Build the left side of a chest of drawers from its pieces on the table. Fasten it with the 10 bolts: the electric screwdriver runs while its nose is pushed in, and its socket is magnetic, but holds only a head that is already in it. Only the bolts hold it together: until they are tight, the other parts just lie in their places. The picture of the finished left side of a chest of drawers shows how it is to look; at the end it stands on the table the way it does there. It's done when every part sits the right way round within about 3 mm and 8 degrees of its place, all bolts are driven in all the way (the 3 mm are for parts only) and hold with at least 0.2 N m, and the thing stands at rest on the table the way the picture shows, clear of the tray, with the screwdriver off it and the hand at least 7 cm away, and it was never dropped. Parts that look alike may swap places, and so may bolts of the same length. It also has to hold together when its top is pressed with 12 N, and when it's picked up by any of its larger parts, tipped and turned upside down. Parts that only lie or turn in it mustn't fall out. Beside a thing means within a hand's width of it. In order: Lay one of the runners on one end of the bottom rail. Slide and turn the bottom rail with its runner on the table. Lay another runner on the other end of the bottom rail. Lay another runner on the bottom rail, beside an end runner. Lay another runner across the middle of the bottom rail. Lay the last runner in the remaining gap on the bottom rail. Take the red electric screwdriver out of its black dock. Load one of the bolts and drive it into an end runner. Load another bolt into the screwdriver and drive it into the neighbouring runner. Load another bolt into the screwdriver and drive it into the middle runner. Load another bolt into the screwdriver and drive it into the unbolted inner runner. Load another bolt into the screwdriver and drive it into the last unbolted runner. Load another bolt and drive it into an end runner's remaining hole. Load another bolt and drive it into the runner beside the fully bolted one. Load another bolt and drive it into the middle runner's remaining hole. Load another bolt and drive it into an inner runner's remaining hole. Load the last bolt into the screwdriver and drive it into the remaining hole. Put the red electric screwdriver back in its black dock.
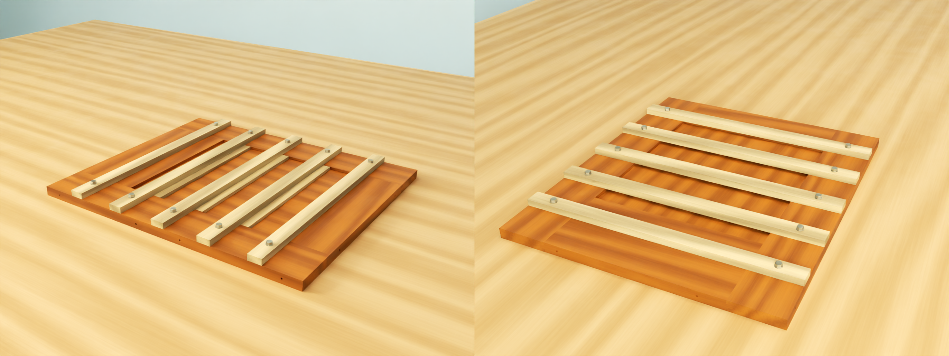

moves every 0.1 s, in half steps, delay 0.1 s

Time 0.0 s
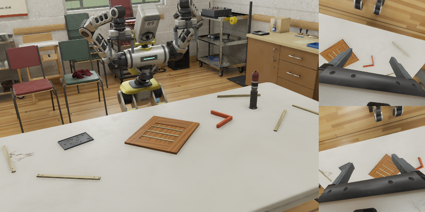C523 R445598658500600500592500539110e393568701 L532592683500600500592500539110e552571744

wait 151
R498502500 L500502500
R490514503e482512495 L500514500
R478528505e463524490 L500530500
R462548508 L498550500
R449562511 L498562500
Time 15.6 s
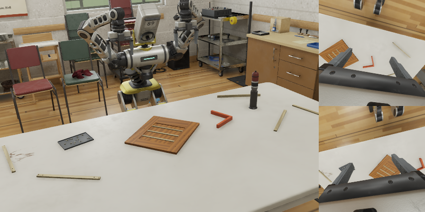C523 R440604659500600500592500539110e386572700 L532599683501600500592500539110e555573745

R443570513 L500552500
R441572516 L500536500
R443570515 L500520500
R447566513
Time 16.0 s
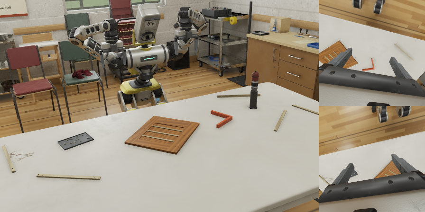C523 R427620662500600500592500539110e370583703 L532608683501600500592500539110e560575746

R458552509
R470536506
R484518505
hold
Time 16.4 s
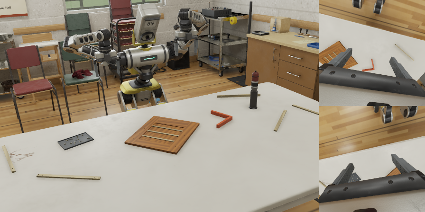C523 R420628663500600500592500539110e363591704 L532608683500600500592500539110e560575746

hold
hold
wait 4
B500500501
R504500498 L504500502 B500500508
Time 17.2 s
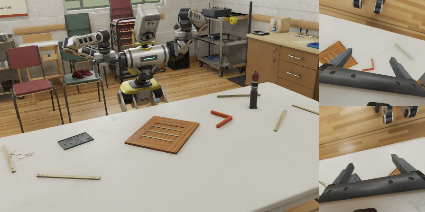C523 R420628663500600500592500539110e363591704 L532608683500600500592500539110e560575746

R516500493500496500500 L513500509500496500500 B500500520
R531500488500492500500 L525500519500492500500 B500500535
R543500487500488500500 L534500526500490500500e520498531 B500500548
R545500489500488500500 L534500530500488500500 B500500559
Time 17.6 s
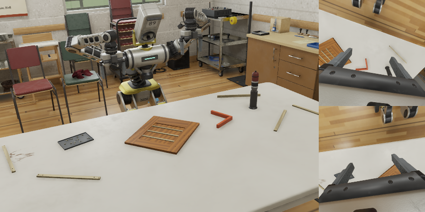C523 R437628658500600500585500553110e375587692 L545607694501600500585499552110e565575760

R542500491500490500500 L528500530500490500500 B500500566
R534500494500492500500 L520500527500492500500 B500500571
R524500499500494498500 L513500519500494500500 B500500572
R512500499 L507498512500496500500 B500500570
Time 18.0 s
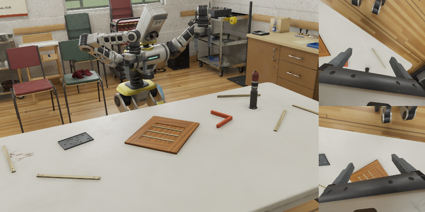C523 R470628655499600500567500574110e401583674 L563608719501600500568500574110e568576788

R502500500 L500498502 B500500565
R490500499498502500500 L495500490502502500500 B500500557
R478500497498506500500 L491500481502506500500 B500500546
R468500494500508500500 L488500471500508500500 B500500534
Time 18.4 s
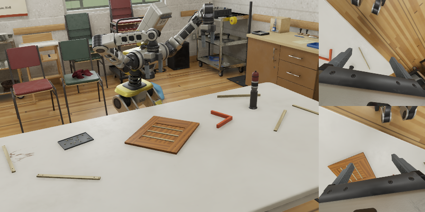C523 R488628657500600499555501584110e417584665 L571607736501600500555499584110e563576804

R459500492502510500500 L486500463500510500500 B500500520
R453500491500510500500 L484500459500512500500 B502500506
R455500491500510500500 L484500459500512500500e490494465 B511500500
R466500494500508500500 L488502469500508500500 B525500499
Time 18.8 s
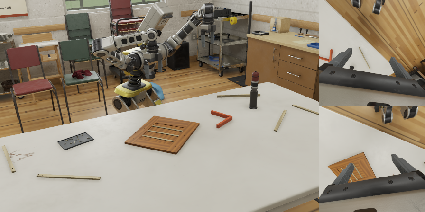C523 R484628655500600499558500581110e414589661 L569607730501600500559500581110e562575798

R486502497500506502500 L499504482500504500500 B540500500
R498502498 L502504492 B550500500
R500502498 L502500496 B556500500
B558500500
